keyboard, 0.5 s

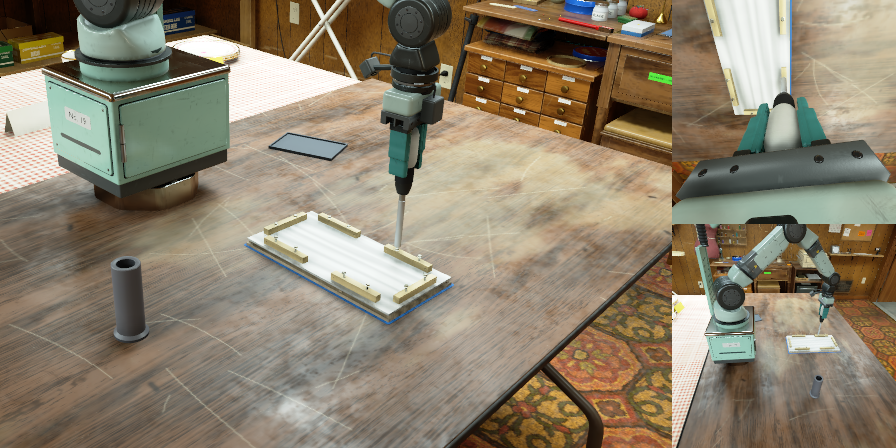R 130 476 1133, 0 100 0, 56 0 83, 35. Camera 655, 2 46 89, 100 -5 0

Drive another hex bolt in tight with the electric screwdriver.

> d32 r9 s29 x10
